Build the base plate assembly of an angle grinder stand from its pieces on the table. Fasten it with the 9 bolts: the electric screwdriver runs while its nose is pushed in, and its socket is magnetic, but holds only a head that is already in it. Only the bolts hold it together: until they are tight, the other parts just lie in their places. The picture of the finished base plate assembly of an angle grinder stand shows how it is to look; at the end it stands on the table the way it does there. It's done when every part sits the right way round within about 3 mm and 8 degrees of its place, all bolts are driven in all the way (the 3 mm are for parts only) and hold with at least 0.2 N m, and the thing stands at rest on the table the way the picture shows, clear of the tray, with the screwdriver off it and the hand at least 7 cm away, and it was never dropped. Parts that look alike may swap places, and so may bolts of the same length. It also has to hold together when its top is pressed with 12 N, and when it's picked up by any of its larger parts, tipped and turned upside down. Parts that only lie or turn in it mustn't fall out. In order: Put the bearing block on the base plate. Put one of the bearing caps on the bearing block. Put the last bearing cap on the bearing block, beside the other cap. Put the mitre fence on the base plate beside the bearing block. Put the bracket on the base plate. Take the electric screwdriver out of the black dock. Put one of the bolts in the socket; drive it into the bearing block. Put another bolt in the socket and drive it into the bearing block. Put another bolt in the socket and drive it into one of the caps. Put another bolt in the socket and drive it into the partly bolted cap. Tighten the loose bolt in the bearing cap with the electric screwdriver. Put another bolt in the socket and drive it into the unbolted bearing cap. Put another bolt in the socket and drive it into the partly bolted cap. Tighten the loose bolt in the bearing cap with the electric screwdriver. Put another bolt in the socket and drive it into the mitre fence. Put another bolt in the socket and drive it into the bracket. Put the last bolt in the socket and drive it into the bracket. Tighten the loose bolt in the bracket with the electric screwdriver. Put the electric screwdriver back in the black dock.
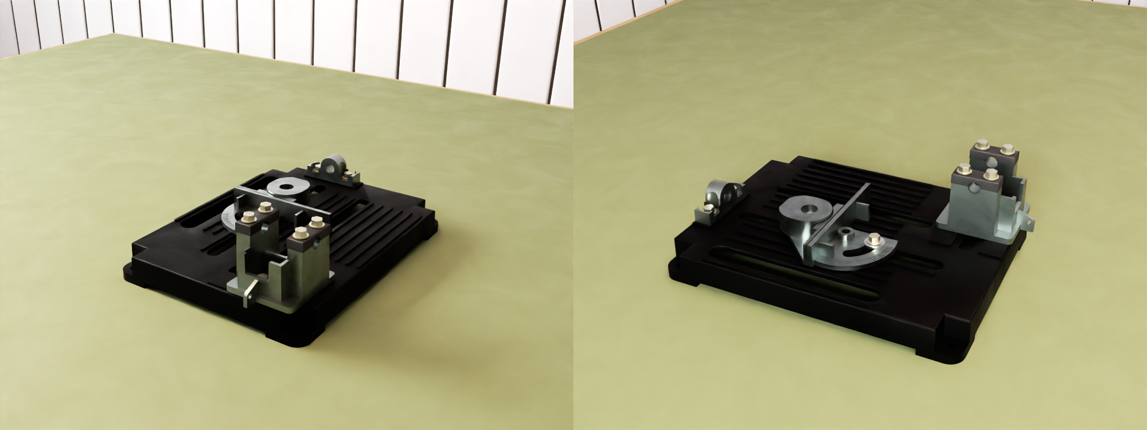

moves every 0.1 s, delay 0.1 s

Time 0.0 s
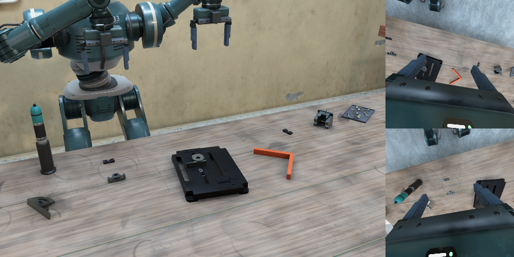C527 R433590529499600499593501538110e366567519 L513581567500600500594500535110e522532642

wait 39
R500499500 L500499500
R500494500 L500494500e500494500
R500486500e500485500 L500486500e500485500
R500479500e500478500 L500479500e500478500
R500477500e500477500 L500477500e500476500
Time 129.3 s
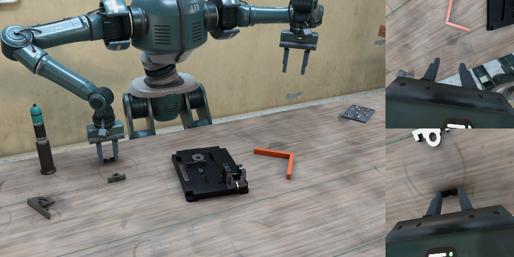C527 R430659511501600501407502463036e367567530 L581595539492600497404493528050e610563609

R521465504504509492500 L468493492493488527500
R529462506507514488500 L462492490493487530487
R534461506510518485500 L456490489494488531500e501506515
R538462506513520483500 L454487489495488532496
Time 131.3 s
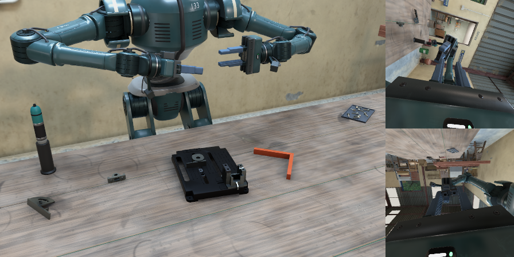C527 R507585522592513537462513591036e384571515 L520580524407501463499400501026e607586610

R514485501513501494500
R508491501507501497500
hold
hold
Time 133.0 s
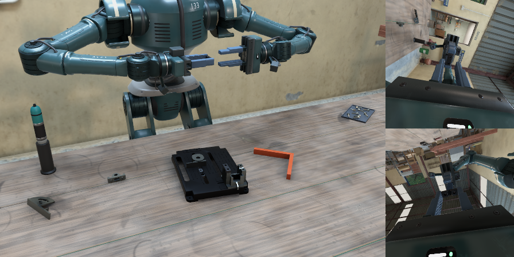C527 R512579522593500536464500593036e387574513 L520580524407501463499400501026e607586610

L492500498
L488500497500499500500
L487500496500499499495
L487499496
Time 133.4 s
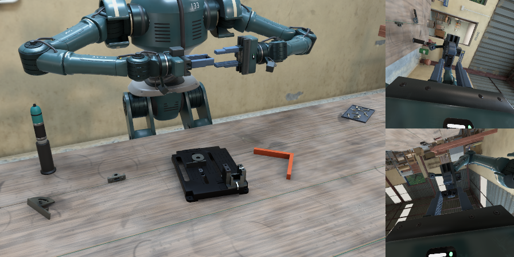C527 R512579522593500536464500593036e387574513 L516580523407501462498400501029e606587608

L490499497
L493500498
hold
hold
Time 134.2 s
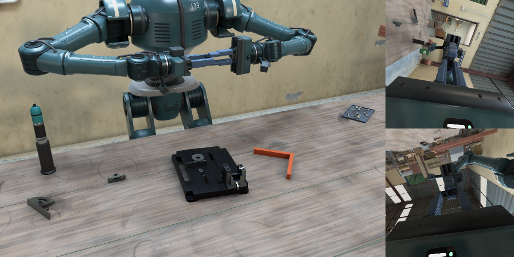C527 R512579522593500536464500593036e387574513 L512580522408502462498400501014e605587604

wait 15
R500500500500500500514
R500500500500500500510
hold
hold
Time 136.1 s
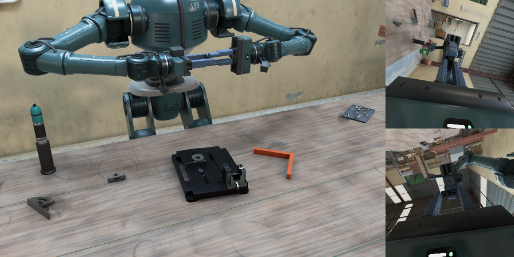C527 R512579522593500536464500593046e387574513 L512580522408502462498400501014e605587604

R497500499 L502500500
R493500497 L505501500
R485501494499500500500 L509505498501500497500
R476501489497500500500 L513512493503500492500
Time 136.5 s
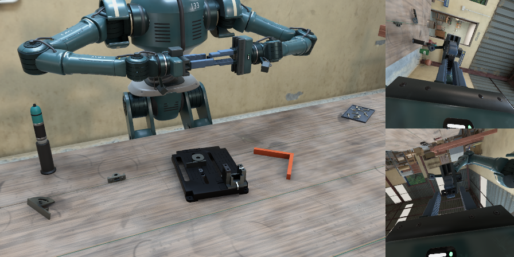C527 R511579522593500536464500593046e386574514 L513580522408502462498400501014e606587604

R470503486492499501500 L515521486504500486500
R470506484485499503500 L515529479506500479500
R473508485477497505500 L514535473508501474500
R475508487471496507500 L514538469510501471500
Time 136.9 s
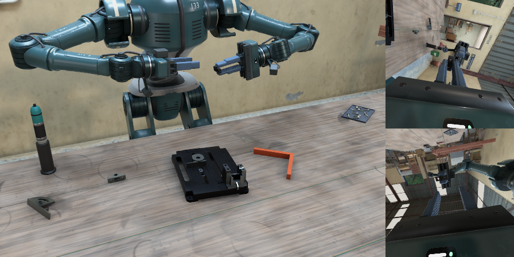C527 R498581516593508536463514592046e376569520 L520590515411526463474404494014e606578598

R477509487468494508500 L513540467510501471500
R477508487468492508500 L512540467509501471500
R477508486468490508500 L512541466509501471500
R476509486468488508500 L512542466509502472500
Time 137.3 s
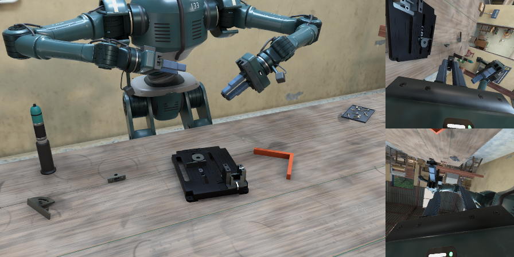C527 R489584511588532536453544576046e373565523 L525604503426560471442420484014e602570584

R476510486470487508500 L512542467510502472500
R476510486471485508500 L512542469510502472500
R476509485472483509500 L512540471510503471500
R476509485473482510500 L512539473510503471500
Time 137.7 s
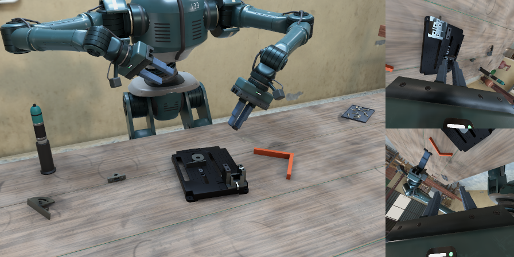C527 R477588504574560530433565535046e372561524 L531624488461591485412458477013e582563560

R477509486474480511500 L510535476510503474500
R477508486475479511500 L508531480508503478500
R477507486477477511500 L505524486506502484500
R477507486479476512500e506492495 L502515492503501491500
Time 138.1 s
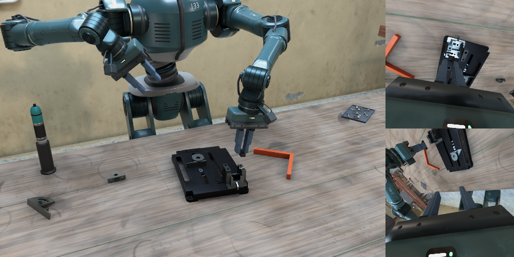C527 R469591498557578524420560494046e373560523 L535635479492600498403491477013e563565549

R477507486480476513500 L500509496
R478506487482475514500 L500504499500501499500
R479506488484473514500
R480505488485473515500
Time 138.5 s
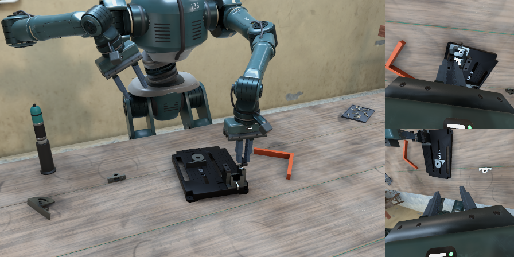C527 R459594493534593515421537450046e376557520 L536640476500600501402500478013e555568546

R481504489487474515500
R483504490490475515500
R486503491492480512500
R490502493495486508500
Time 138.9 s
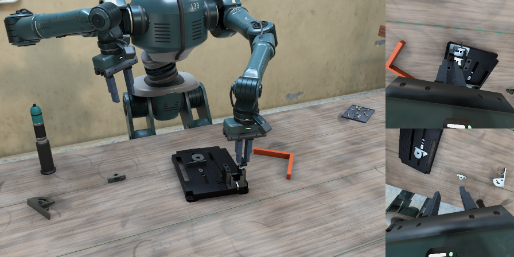C527 R450596487506600505445507417046e380555517 L535640476500600501402501479013e555568546

R494501497497492505500
R497501499
hold
R500500500
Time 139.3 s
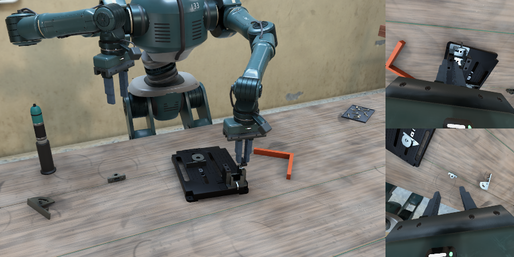C527 R448596486500600501454501411046e380555517 L535640476500600501402500479013e555568546

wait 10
L500501500
L500503500501500500500
L500504500
L499505499
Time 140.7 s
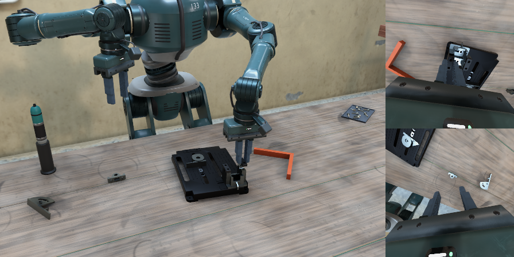C527 R448596486500600501454501411046e380555517 L536640476500600502402501478013e554569546

L499505499
L499505500
L500504500
L500504500
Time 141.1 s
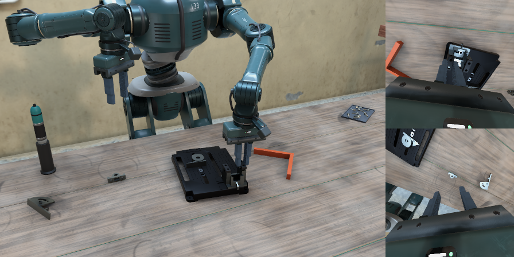C527 R448596486500600501454501411046e380555517 L535642476500600502402501479013e553570546

L500503500
L500503500
hold
L500500500
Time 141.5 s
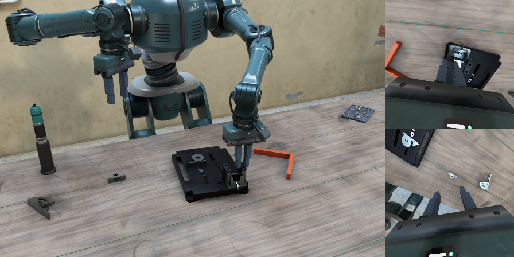C527 R448597486500600501454501411046e380555517 L535643476500600502402501479013e552571546

hold
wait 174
L500500500500500500515
L500500500500500500508
hold
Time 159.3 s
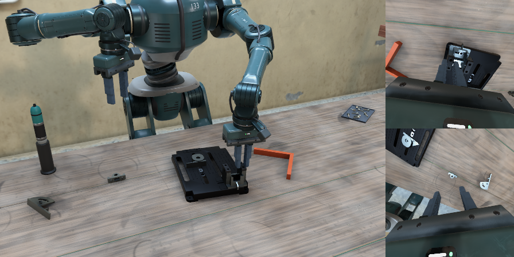C527 R448596486500600501453501411046e380555517 L535643476500600502402501479022e552571546

hold
R499502499 L500499500
R496505496499501501500 L500496500
R490511491498502502497 L500492500
R484517484496503502507 L500488500
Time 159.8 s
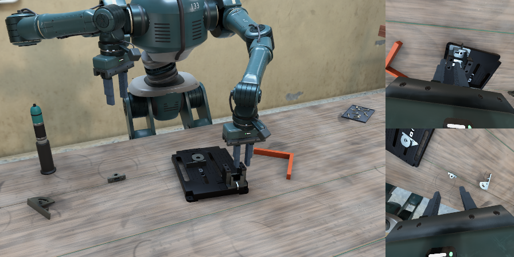C527 R447597485499600500453500412046e380555517 L535643476500600502402501479021e553570546

R478523479496503503495 L500488500
R474527477496503503500 L500490499
R473530476496503503490 L500494500
R472530475495503503500 L500497500
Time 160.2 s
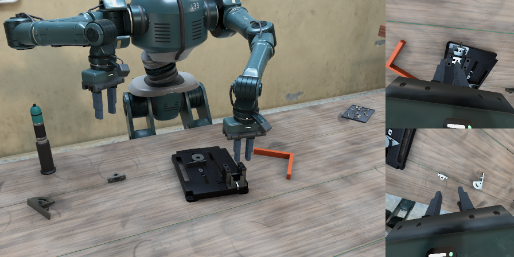C527 R437608476495600495449493414034e376560520 L535638476500600502402501478021e554567546

R471530475496503503495 L500499500
R471530474496503502500
R472531474496502502495
R472532474496502502500
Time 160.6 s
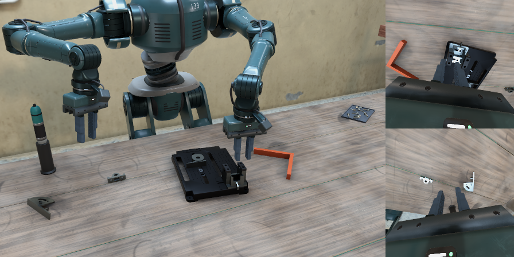C527 R425621466491599490446486417024e374563522 L535637476500600502402501479021e554567546

R473532475496503502495
R472533475496503502500
R473534475495502502500e504506497
R474535476495502503500
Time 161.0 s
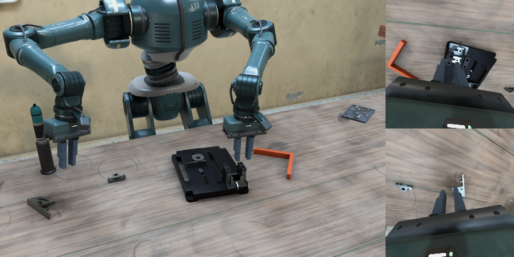C527 R413635455487598485443480420018e374567522 L535637476500600502402501479021e554567546

R477533478495503502500
R481530482496502502500
R487522487497502501503
R493514493
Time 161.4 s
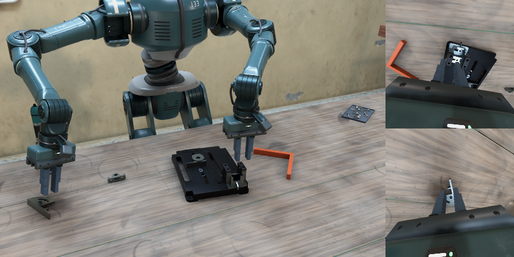C527 R404647447483597480442474423018e377570520 L535638476500600502402501479021e554567546

R497507497499500500495
R500503499
hold
R500500500
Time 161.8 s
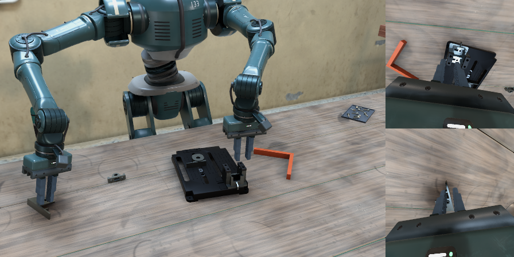C527 R402651445483596479441473424016e378571519 L535637476500600502402501479021e554567546

hold
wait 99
R500502500
R500504499500501500503
R500509499
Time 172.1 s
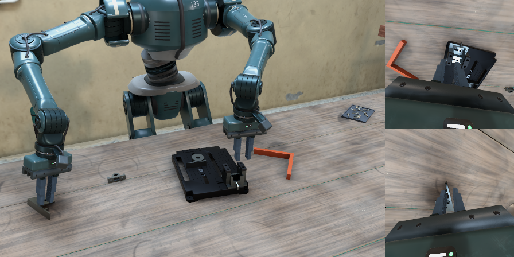C527 R402652445483596479441473424016e378571519 L535637476500600502402501479021e554567546

R500513499500500501495
R500515499
R500514498
R500510498
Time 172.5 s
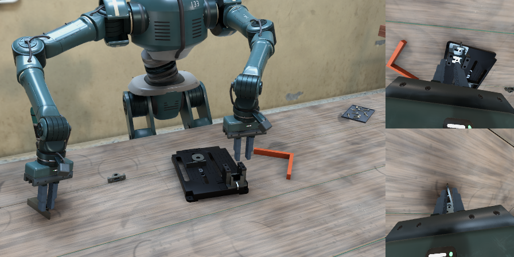C527 R402657445482596479441472424014e380573518 L535637476500600502402501479021e554567546

R500507499
hold
R500501500
R500500500500501500486
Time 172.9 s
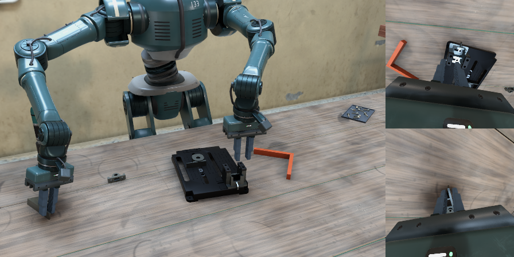C527 R402660444482596479441472424014e381575517 L535637476500600502402501479021e554567546

hold
hold
hold
hold
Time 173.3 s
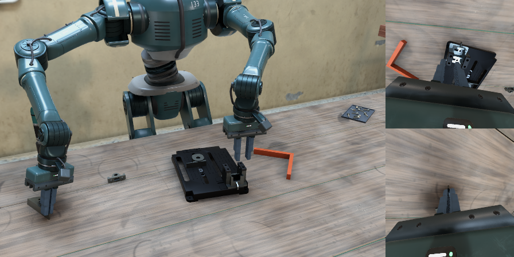C527 R402660444482596479441472424003e381575517 L535637476500600502402501479021e554567546

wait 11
R500499500 L500500500500501501500
R501496500 L499498501499503503500
R502491501500500499500 L498496503497506506500
R507482505500501498500 L497491507494511511500
R514474511501503496500 L496487512491515516500
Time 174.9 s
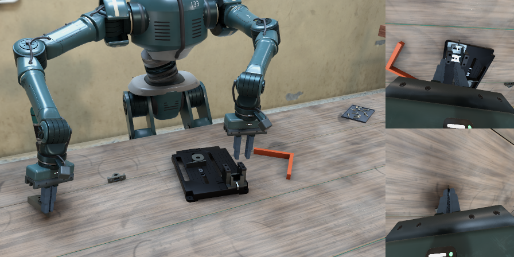C527 R404656445483596479440473425003e380573518 L534636477491600498401491488021e561565549

R523469517502508492500 L495481517488518519500
R529468521504513486500 L495476521486520520503
R534470524506518482500 L494472524484520519500
R538471525508521479500 L494470527482520519497
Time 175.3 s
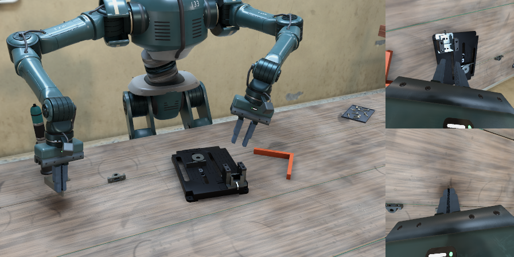C527 R415643453498599485424489436003e375569522 L532627485463592485408466519024e583565561

R540473527510522478500 L493468529481519519500
R540473529511522479500 L494467531480517518500
R541473530513521480500 L493465533479516517500
R542472530514520481500 L493464534477515516500
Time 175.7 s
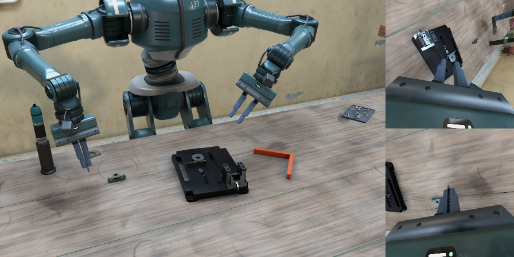C527 R432631465525597496409522464003e371567525 L529612498436572473428455553019e599570580

R544472530516520482500e497494503 L493464532476514516500
R545472530517519482500 L493464531475513516500
R545473530517518483500 L492464530474511516503
R543474531518517485500 L492466529473509515500
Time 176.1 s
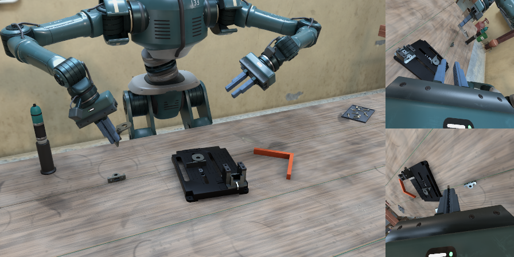C527 R448621476546588506412547493003e370566526 L527599510419548466447464577019e605575593

R542475531519515486500 L492468526473507514497
R541475531520514486500 L492471522473506514500
R541475530521514486500 L491475518475504513500
R541474528523514487500 L491480514479502511500
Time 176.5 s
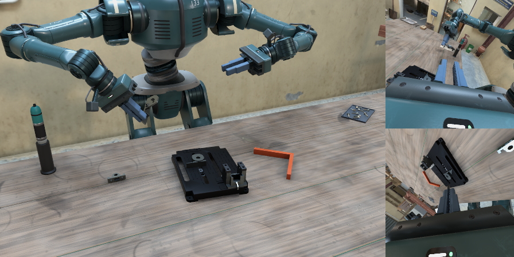C527 R466610489566574516425561527003e370566526 L523585520409516462460488591017e606584608

R541474529525512487500 L493486509486501508500
R541475529526511487500e507502493 L495492505492501505500
R540475529527511488500
R540474529529510488500
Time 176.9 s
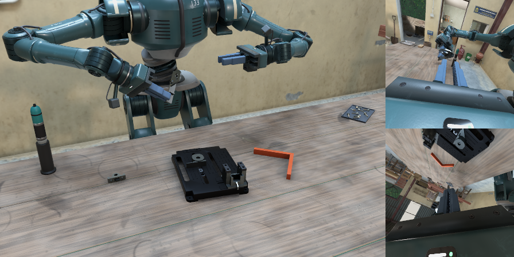C527 R483600501581552525445557561003e373568524 L521580524408500461461502592017e604591612

R539475529530508488500
R537475527531506488500
R533476525531504489500
R529478523530502490500 L500500500
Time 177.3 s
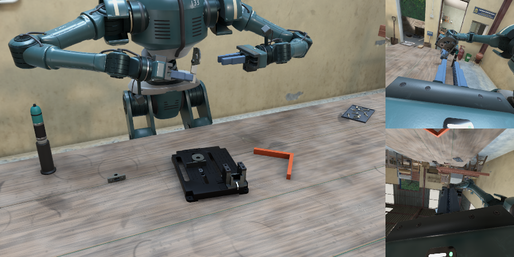C527 R501588514592520534462527588003e380574518 L521580524408500462462501592017e604591612

R524481519526501492500
R520484515521500493500
R514489510513500495500
R508494506506500498500
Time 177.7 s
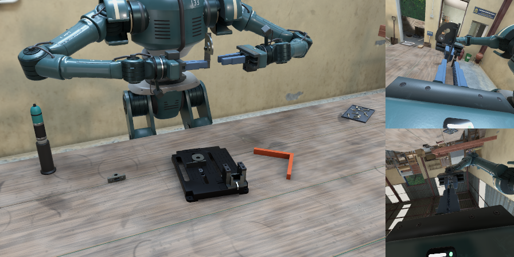C527 R510581521593501536464503593003e385579516 L521580524408500462462501592017e604591612

R503497502502500499500
R501499501
hold
hold
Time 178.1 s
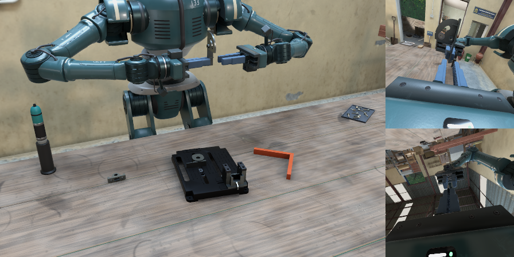C527 R511580522593499536464501593003e387581516 L521580524408500462462501592017e604591612

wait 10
L498500499
L496500499500500500503
L493499497
L489499496500500500495
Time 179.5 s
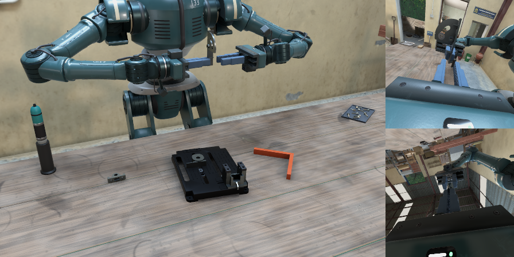C527 R511580522593499536464501593003e387581516 L520580524408500461462501592020e604591612

L487499495
L486499495499501500500
L489499496
L492499497500500499500
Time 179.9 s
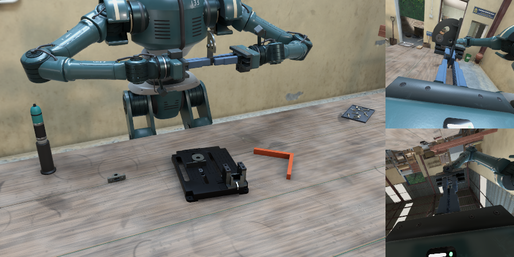C527 R511580522593499536464501593003e387581516 L514580522407500462462502593015e603593607

L496500498
hold
hold
L500500500500500500485
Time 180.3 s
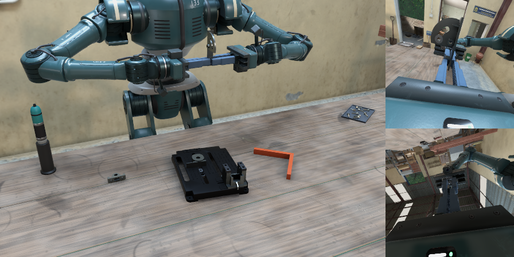C527 R511580522593499536464501593003e387581516 L513579521407501462462502593015e602592605

hold
hold
hold
hold
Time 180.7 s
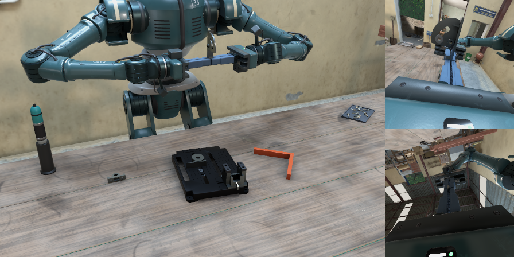C527 R511580522593499536464501593003e387581516 L513579521407501462462502592003e602592605

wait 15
R500500500500500500514
R500500500500500500511
hold
hold
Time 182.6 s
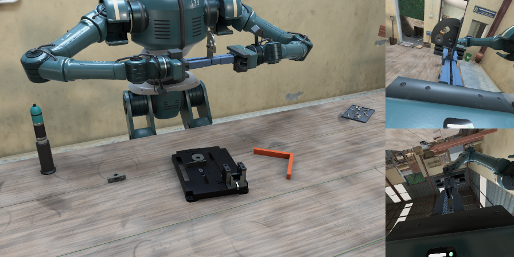C527 R511580522593499536464501593014e387581516 L513579521407501462462502593003e602592605

R499500499 L501500500
R495500498 L504501501
R488501495 L507505500501500498500
R478502491498500501500 L509513498502500494500
R471504486494499502500 L509522494503500488500
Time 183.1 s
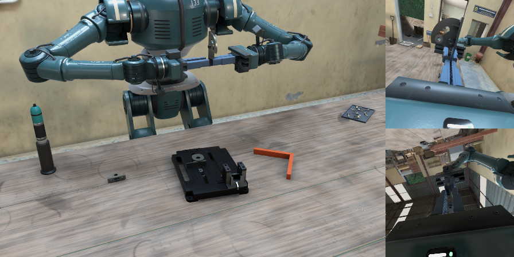C527 R508581520593499536464501593014e382580518 L515581521407503462462502593003e603591606

R469505484488499504500 L506531489506500481500
R471506484481498507500 L503538485508501476500
R473507486475497509500 L502542482508501472500
R475508487472495511500 L503545479509501470500
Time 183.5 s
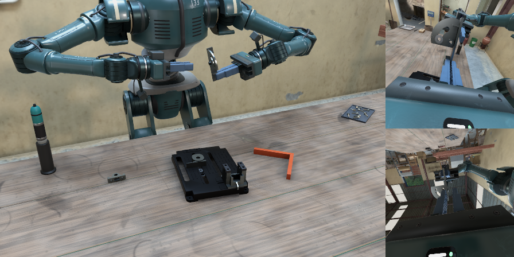C527 R495583514592514537461518590014e375572523 L516595516412532465464505593003e604583598

R476509486471493511500 L502547477509501470500
R475510485471491512500 L501548477509501470500
R473510484471490512500 L501548478509501470500e478481453
R472509484472488512500 L501547479510502470500
